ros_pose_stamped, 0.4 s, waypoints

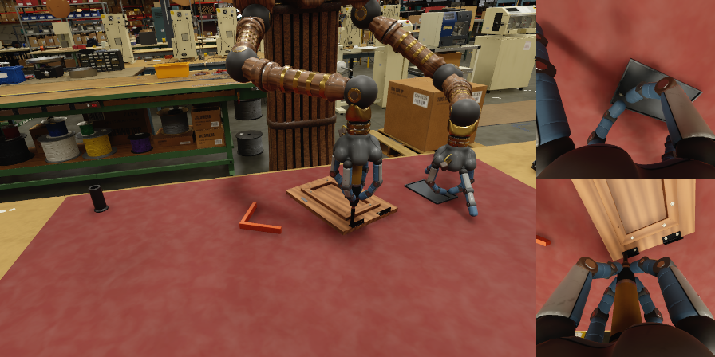R 830 -96 126, 1 1 -100, 72 70 1, 24, tips 0 -21 177, 23 0 177, 1 22 177, -20 2 178. L 734 285 14, 0 0 -100, -14 -99 0, 8, tips 0 14 163, 146 0 158, 0 -14 163, -146 0 157. Base. Camera 1595 -454 589, -89 13 -44, 17 98 -5
right_pose: {position: {x: 0.8296, y: -0.0957, z: 0.1262}, orientation: {x: 0.390, y: 0.921, z: 0.006, w: 0.003}}
right_gripper: {position: 0.0237}
right_thumb: {thumb_x: 0.0000, thumb_y: -0.0212, thumb_z: 0.1773}
right_index: {index_x: 0.0231, index_y: 0.0003, index_z: 0.1774}
right_middle: {middle_x: 0.0009, middle_y: 0.0221, middle_z: 0.1773}
right_ring: {ring_x: -0.0199, ring_y: 0.0019, ring_z: 0.1778}
left_pose: {position: {x: 0.7336, y: 0.2855, z: 0.0141}, orientation: {x: -0.998, y: 0.069, z: 0.002, w: 0.002}}
left_gripper: {position: 0.0080}
left_thumb: {thumb_x: 0.0000, thumb_y: 0.0136, thumb_z: 0.1629}
left_index: {index_x: 0.1458, index_y: 0.0000, index_z: 0.1577}
left_middle: {middle_x: -0.0002, middle_y: -0.0141, middle_z: 0.1631}
left_ring: {ring_x: -0.1460, ring_y: 0.0002, ring_z: 0.1573}
base: {forward: 0.0000, left: 0.0000, turn_left: 0.000}

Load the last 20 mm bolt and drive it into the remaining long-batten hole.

right_pose: {position: {x: 0.8295, y: -0.0957, z: 0.1207}, orientation: {x: 0.391, y: 0.920, z: 0.005, w: 0.004}}
right_gripper: {position: 0.0097}
right_thumb: {thumb_x: -0.0020, thumb_y: 0.0048, thumb_z: 0.1604}
right_index: {index_x: -0.0118, index_y: 0.0013, index_z: 0.1544}
right_middle: {middle_x: -0.0024, middle_y: -0.0140, middle_z: 0.1523}
right_ring: {ring_x: 0.0141, ring_y: -0.0012, ring_z: 0.1549}
left_pose: {position: {x: 0.7347, y: 0.2859, z: 0.0017}, orientation: {x: -0.995, y: 0.104, z: 0.002, w: 0.002}}
left_gripper: {position: 0.0073}
left_thumb: {thumb_x: 0.0000, thumb_y: 0.0137, thumb_z: 0.1630}
left_index: {index_x: 0.1464, index_y: 0.0000, index_z: 0.1577}
left_middle: {middle_x: -0.0002, middle_y: -0.0142, middle_z: 0.1631}
left_ring: {ring_x: -0.1456, ring_y: 0.0002, ring_z: 0.1570}
base: {forward: 0.0004, left: -0.0008, turn_left: 0.000}
